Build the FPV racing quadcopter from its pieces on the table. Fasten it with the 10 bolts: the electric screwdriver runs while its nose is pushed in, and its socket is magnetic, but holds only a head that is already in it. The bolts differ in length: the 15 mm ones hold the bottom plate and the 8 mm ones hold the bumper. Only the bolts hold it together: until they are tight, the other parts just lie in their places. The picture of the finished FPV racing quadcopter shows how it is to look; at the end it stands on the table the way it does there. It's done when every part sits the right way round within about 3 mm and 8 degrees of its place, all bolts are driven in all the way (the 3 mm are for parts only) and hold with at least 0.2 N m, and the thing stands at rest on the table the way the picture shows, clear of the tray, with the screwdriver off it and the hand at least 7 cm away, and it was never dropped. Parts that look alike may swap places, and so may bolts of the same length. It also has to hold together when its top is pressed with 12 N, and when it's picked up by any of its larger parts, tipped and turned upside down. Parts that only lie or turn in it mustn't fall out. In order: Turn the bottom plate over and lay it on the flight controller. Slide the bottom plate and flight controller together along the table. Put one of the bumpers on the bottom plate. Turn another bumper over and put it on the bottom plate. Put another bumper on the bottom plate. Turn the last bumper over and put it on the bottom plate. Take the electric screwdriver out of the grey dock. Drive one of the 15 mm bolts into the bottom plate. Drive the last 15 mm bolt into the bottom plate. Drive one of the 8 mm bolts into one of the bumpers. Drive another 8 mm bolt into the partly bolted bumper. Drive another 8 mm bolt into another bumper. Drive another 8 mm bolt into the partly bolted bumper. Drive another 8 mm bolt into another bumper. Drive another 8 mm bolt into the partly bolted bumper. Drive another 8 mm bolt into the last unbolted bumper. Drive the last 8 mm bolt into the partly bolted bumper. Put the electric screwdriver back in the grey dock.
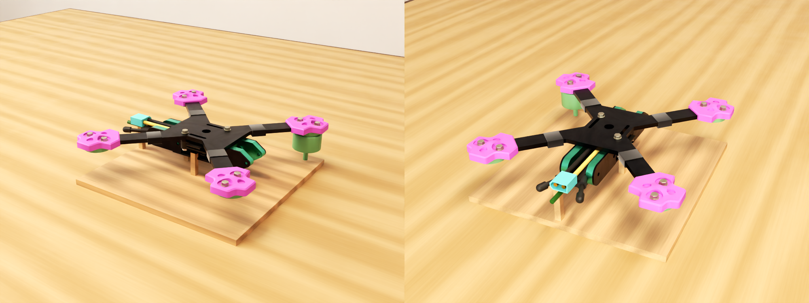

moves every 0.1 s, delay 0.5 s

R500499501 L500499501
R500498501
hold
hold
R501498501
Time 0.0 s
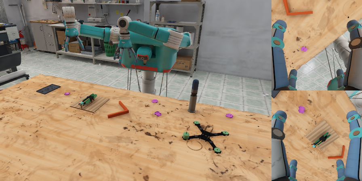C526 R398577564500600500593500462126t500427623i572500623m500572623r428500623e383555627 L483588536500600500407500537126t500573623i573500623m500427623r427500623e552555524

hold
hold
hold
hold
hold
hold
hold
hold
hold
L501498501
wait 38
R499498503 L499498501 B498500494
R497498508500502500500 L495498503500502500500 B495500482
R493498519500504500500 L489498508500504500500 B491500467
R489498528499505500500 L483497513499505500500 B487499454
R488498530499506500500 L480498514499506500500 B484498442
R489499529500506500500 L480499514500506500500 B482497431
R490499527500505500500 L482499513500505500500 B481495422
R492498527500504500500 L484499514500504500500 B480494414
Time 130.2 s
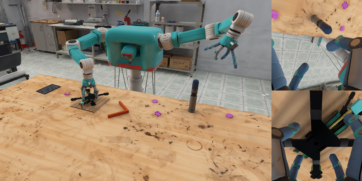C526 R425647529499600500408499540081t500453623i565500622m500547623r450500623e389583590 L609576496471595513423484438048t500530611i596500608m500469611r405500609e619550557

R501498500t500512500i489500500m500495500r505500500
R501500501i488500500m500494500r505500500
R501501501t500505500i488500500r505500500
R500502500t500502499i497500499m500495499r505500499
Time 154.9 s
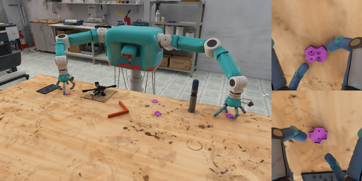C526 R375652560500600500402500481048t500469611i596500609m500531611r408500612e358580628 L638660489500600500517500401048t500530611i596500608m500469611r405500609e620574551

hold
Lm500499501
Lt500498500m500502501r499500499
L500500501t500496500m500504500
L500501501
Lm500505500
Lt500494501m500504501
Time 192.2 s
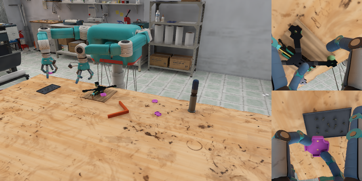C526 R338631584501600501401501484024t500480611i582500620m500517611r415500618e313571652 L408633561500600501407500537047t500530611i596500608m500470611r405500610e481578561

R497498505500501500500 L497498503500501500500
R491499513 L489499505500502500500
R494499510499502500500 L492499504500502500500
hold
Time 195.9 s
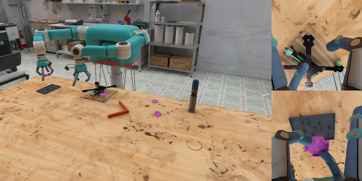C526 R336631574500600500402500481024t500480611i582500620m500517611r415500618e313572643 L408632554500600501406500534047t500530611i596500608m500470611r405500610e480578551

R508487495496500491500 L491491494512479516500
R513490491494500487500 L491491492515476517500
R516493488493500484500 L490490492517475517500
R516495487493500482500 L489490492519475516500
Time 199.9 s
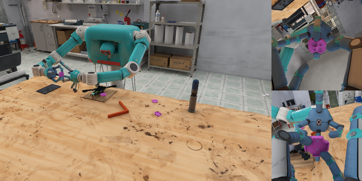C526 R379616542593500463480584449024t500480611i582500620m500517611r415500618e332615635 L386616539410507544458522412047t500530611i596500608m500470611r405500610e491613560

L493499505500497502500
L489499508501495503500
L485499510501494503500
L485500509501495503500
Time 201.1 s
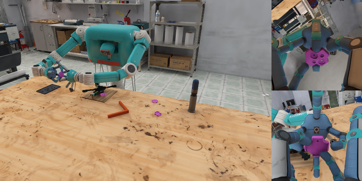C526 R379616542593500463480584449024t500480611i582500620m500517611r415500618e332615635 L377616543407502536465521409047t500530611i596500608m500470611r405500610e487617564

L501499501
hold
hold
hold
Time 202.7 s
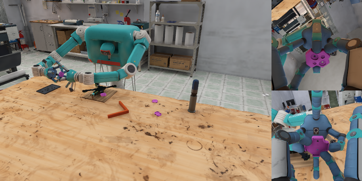C526 R379616542593500463480584449024t500480611i582500620m500517611r415500618e332615635 L376616543407502535466521409038t500525611i596500608m500474611r405500610e487617564

Lr506500504
Li494500504
Li494500503r505500503
Li494500503r504500502
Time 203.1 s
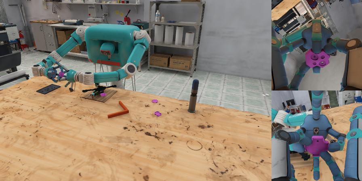C526 R379616542593500463480584449024t500480611i582500620m500517611r415500618e332615635 L376616543407502535466521409037t500525611i590500614m500474611r411500615e487617564

Rt500502499i502500499m500496498
Rt500501500i501500500m500499500 Li496500502r503500501
Rt500499500m500501500 Li496500502r503500501
Rt500497500m500503500 Lr503500502
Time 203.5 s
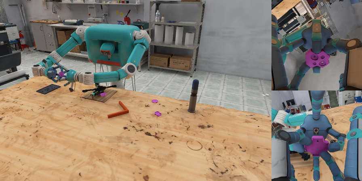C526 R379616542593500463480584449024t500480611i582500620m500517611r415500618e332615634 L376616543407502535466521409037t500525611i583500618m500474611r417500619e487617564

Rt500496500m500504500 Lr503500501
Rt500494500i501500499m500508500r499500499
Rt500490502i508500495m500513502r494500496
Ri509500494r491500493
Ri509500493r491500493
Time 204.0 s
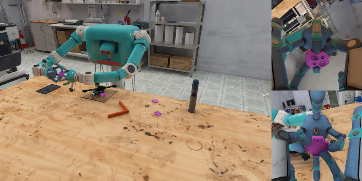C526 R379616542593500463480584449026t500479611i582500619m500518611r415500618e332615635 L376616543407502535466521409037t500525611i577500621m500474611r422500621e487617564

Ri507500494r493500495
Ri504500497r496500496
Ri507500494
R498498502i506500495r498500498 Lm500506498
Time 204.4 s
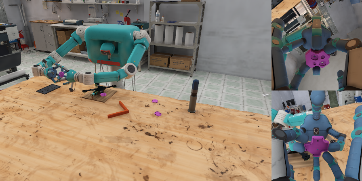C526 R379616542593500463480584449046t500469613i587500616m500529613r411500615e332615635 L376616543407502535466521409037t500525611i576500622m500474611r425500622e487617564

R493498503i503500497r498500498
R488498506i501500499r498500498
R481499508r498500498
R479499510i501500499r498500498
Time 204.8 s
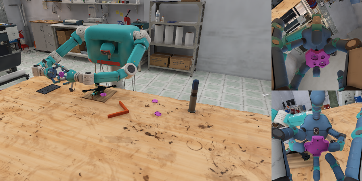C526 R379616542593500463480584449051t500468613i591500613m500532613r406500611e332615635 L376616543407502535466521409037t500525611i576500622m500474611r425500622e487617564

R483499508r496500496
R489499506
hold
hold
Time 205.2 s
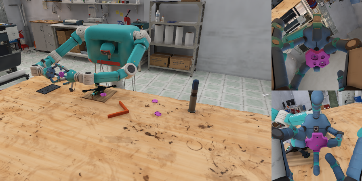C526 R375616543593500463480584449051t500467613i595500609m500532613r408500612e331615636 L376616543407502535466521409037t500525611i576500622m500474611r425500622e487617564

hold
hold
hold
hold
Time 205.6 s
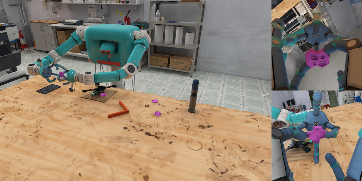C526 R369616546593500463480584449051t500467613i596500609m500532613r408500612e328614638 L376616543407502535466521409037t500525611i576500622m500474611r425500622e487617564

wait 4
R499499502500500501500 L501499501499500499500
R496498504502500505500 L503500501498500497500
R491498507505500511500 L506502502496500494500
R485497510508500519500 L510504503494501489500
R480496513510500525500e474461509 L514506504492501486500e518490487
R478495515511500528500 L515508504490501484500
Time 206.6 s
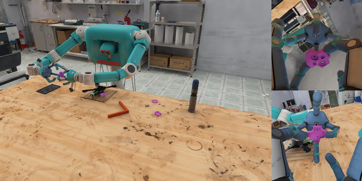C526 R369616546593500463480584449051t500467613i596500608m500532613r408500612e328614638 L376617543407502535466521409037t500525611i576500622m500474611r425500622e487617564

R478496517512499530500 L515509504490501483500
R478496517512499530500 L515507503490501482500
R478495516512500530500 L515507504490501482500
R478496516512500530500 L515507504490502483500
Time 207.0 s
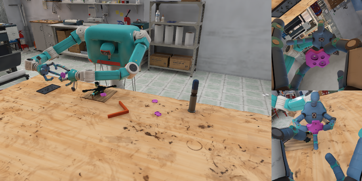C526 R364617549590522464462582457051t500467613i596500608m500532613r408500612e323608641 L380619544408516536467519407037t500525611i576500622m500474611r425500622e491615561

R478496516512500530500 L515507503491502483500
R479496515513500530500 L516508503491502482500
R479497515513500530500 L516508504491502482500t500496498
R480497514512499529500 L515508504491502482500
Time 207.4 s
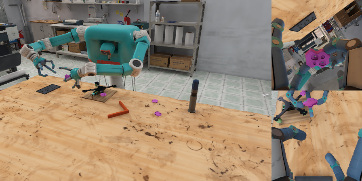C526 R353617556571564472430564469051t500467613i596500608m500532613r408500612e314589644 L386623545416543532471513405037t500525611i576500622m500474611r425500622e498608554

R483497512510499525500 L515508504491503482500
R488498509507500519500 L515507504491503482500
R492499506505500512500 L514507505491503482500
L514508505491503482500
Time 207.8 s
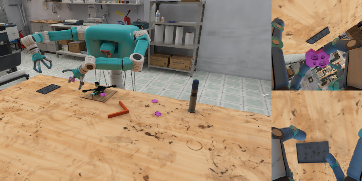C526 R342616564530595489406528480051t500467613i596500608m500532613r408500612e313572641 L394629546433570526471507405037t500525611i576500622m500474611r425500622e500595549

R500498501501500502500 L514509505492503482500
R501498501 L514508505492503482500
L514508505492503482500
L512508505493503483500
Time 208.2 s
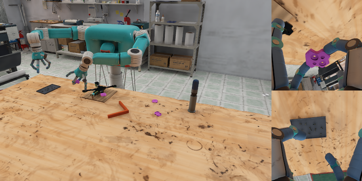C526 R335616568503600499402503481051t500467613i596500608m500532613r408500612e315567638 L400632547453586518469503405037t500525611i576500622m500474611r425500622e497588547

L511508503494502485500
L508505502495502488500
L506503502497501492500
hold
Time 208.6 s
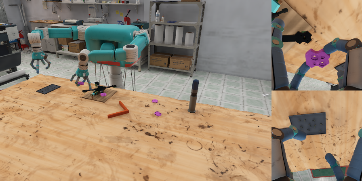C526 R335616568500600501402500481051t500467613i596500608m500532613r408500612e316566637 L407638549481598507465500406037t500525611i576500622m500474611r425500622e489580548

hold
hold
hold
hold
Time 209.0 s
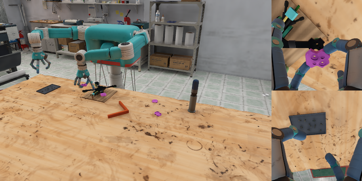C526 R335616568500600501402500481051t500467613i596500608m500532613r408500612e316566637 L411640550498600501462500407037t500525611i576500622m500474611r425500622e484578550

hold
hold
hold
hold
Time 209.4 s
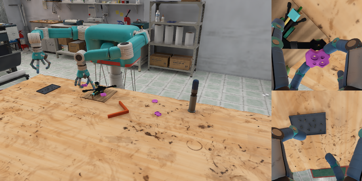C526 R335616568500600501402500481051t500467613i596500608m500532613r408500612e316566637 L411641550500600501462501407037t500525611i576500622m500474611r425500622e483578550

hold
hold
hold
hold
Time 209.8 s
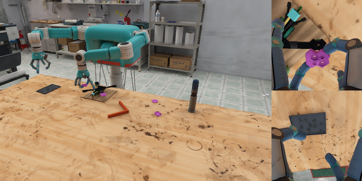C526 R335616568500600501402500481051t500467613i596500608m500532613r408500612e316566637 L411641550500600501462501407037t500525611i576500622m500474611r425500622e483578550

hold
hold
hold
hold
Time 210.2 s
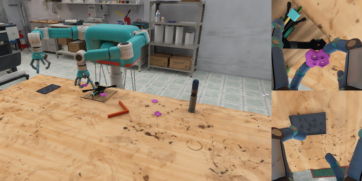C526 R335616568500600501402500481051t500467613i596500608m500532613r408500612e316566637 L411641550500600501462501407037t500525611i576500622m500474611r425500622e483578550

hold
hold
hold
hold
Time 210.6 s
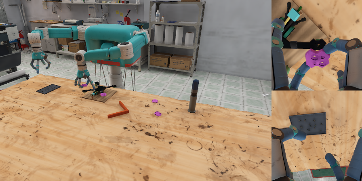C526 R335616568500600501402500481051t500467613i596500608m500532613r408500612e316566637 L411641550500600501462501407037t500525611i576500622m500474611r425500622e483578550

L500500501
L500506501499501500500
L499513501
L498519501499501500500
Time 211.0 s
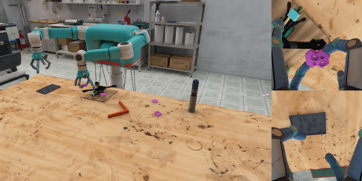C526 R335616568500600501402500481051t500467613i596500608m500532613r408500612e316566637 L411641550500600501462501407037t500525611i576500622m500474611r425500622e483578550

L498519501
L499512501499500500500
L500506501t500497499m500504499
Lt500499500m500501500
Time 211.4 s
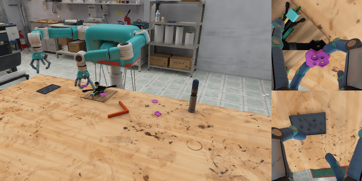C526 R335616568500600501402500481051t500467613i596500608m500532613r408500612e316566637 L411644550500600500462500408037t500525611i576500622m500474611r425500622e483579550

Lt500501500m500499500
L503503500t500503500m500498500
Lt500504500m500497499
Lt500504500m500497500
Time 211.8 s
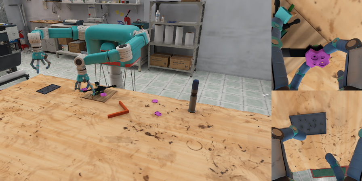C526 R335616568500600501402500481051t500467613i596500608m500532613r408500612e316566637 L410649550501600498461499408037t500525611i579500620m500474611r425500622e481582552

Li498500501r499500499
hold
Lm500499500
Li497500502r499500500
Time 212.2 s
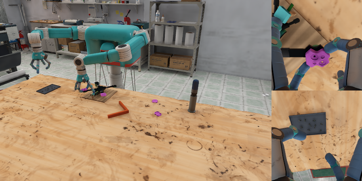C526 R335616568500600501402500481051t500467613i596500608m500532613r408500612e316566637 L410649550502600498461499408041t500527611i579500620m500472611r425500622e480582552

L503502500
L502498500
L504494499i496500502
L507489498501500501500
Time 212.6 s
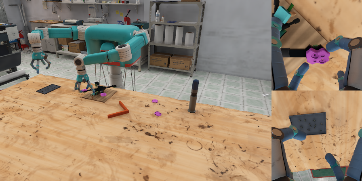C526 R335616568500600501402500481051t500467613i596500608m500532613r408500612e316566637 L410649550502600498461499408046t500530611i579500620m500470611r424500621e480582552

L513485496500500499500
L522488492499500497500i507500496r494500497
L530493488499500496500i511500494r487500493
L533496486499500495500t500501500i512500493r486500492
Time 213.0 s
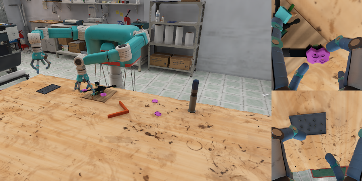C526 R335616568500600501402500481051t500467613i596500608m500532613r408500612e316566637 L410649550502600498461499408047t500530611i578500621m500470611r423500621e480582552

L530497487498500495500i511500493r488500492
L523497490498500496500i511500492r492500494
L515499494499500497500r495500495
L507503498i506500495
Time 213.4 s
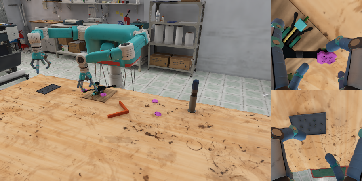C526 R335616568500600501402500481051t500467613i596500608m500532613r408500612e316566637 L419644546505600497461500408047t500530611i580500620m500470611r418500619e488578548

L502506500r498500498
L500506501r497500497
L500505501i501500499r498500498
L499504499r498500498
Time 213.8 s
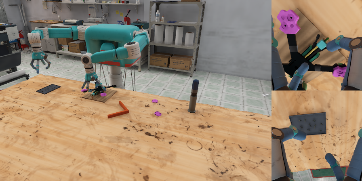C526 R335616568500600501402500481051t500467613i596500608m500532613r408500612e316566637 L429643542510599495461500408048t500531611i592500612m500470611r406500611e494577546

L499504498r498500498
L499503498r498500498
L499502498r498500498
L500501501
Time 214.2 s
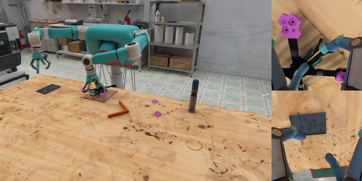C526 R335616568500600501402500481051t500467613i596500608m500532613r408500612e316566637 L430646541511599495461500408048t500531611i596500609m500470611r405500610e495578546

L502501503r499500499
L503500502r499500499
L504499501r499500499
L504500500r499500499
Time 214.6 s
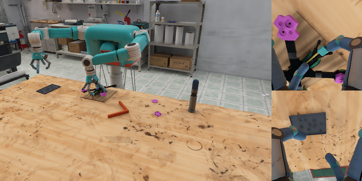C526 R335616568500600501402500481051t500467613i596500608m500532613r408500612e316566637 L430647541510599496460500408048t500531611i596500608m500470611r403500608e495578546

L504500499
L504500498r502500501
L504499498r503500502
L504499498r504500503
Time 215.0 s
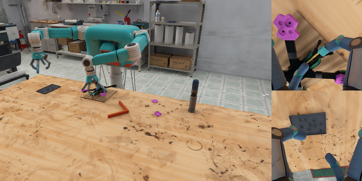C526 R335616568500600501402500481051t500467613i596500608m500532613r408500612e316566637 L430647541510599496461500408048t500531611i596500608m500470611r401500606e495579546

L505499498r505500504
L506499497r505500504
L508499497r506500504
L508499498r505500504
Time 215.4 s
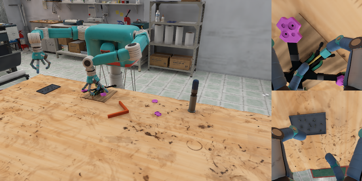C526 R335616568500600501402500481051t500467613i596500608m500532613r408500612e316566637 L431647540511599496461500408048t500531611i596500608m500470611r399500603e496579546

L507499499r504500503
L504496500
L499492502r500500499
L493489504500500501500r497500497
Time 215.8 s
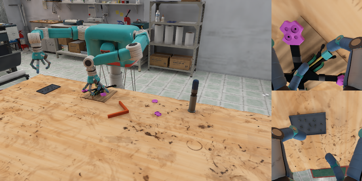C526 R335616568500600501402500481051t500467613i596500608m500532613r408500612e316566637 L433647539510599496461500408048t500531611i596500608m500470611r400500605e497578546

L486488506501500502500r497500497
L479490509501500503500
L473493512501500504500
L471495513502500504500
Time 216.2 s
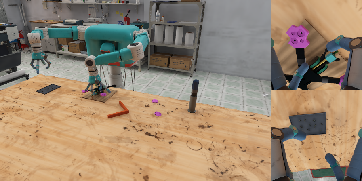C526 R335616568500600501402500481051t500467613i596500608m500532613r408500612e316566637 L435646539511599495461500408048t500531611i596500608m500470611r406500611e500578545

L470495513502500504500
L471495514501500504500
L474496514501500504500
L481497510
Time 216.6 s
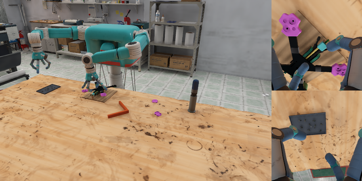C526 R335616568500600501402500481051t500467613i596500608m500532613r408500612e316566637 L428643542508600497461500408048t500531611i596500608m500470611r407500612e496576546

L488497505501500502500
L495497503
hold
hold
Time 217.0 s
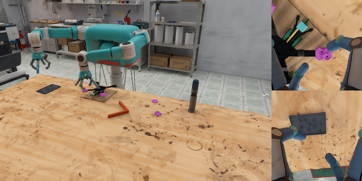C526 R335616568500600501402500481051t500467613i596500608m500532613r408500612e316566637 L415641547502600499461500408048t500531611i596500608m500470611r407500612e486577549

hold
hold
hold
hold
